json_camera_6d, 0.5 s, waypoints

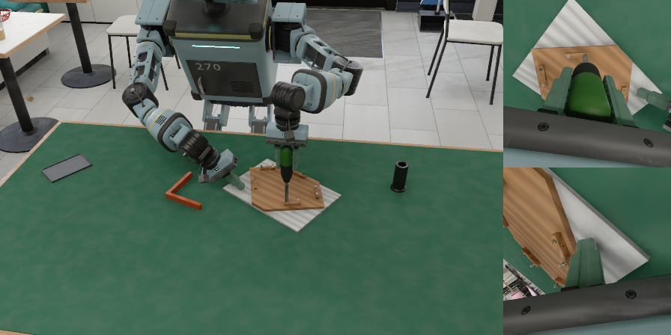R -36 58 1582, 67 62 41, -74 53 42, 0. L 99 -8 1413, 2 86 50, -97 -10 21, 36. Base. Camera 1752, -4 -81 -59
{"right": {"position": [-0.036, 0.058, 1.582], "rotation": [-0.044, 0.588, -0.808, -0.739, 0.525, 0.422], "gripper": 0.000}, "left": {"position": [0.099, -0.008, 1.413], "rotation": [-0.228, 0.493, -0.839, -0.973, -0.101, 0.206], "gripper": 0.036}, "base": [0.000, 0.000, 0.000]}

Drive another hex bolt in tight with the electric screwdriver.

{"right": {"position": [-0.036, 0.062, 1.586], "rotation": [-0.042, 0.592, -0.805, -0.745, 0.519, 0.420], "gripper": 0.000}, "left": {"position": [0.099, -0.018, 1.405], "rotation": [-0.229, 0.495, -0.838, -0.973, -0.100, 0.207], "gripper": 0.023}, "base": [0.000, 0.000, 0.000]}
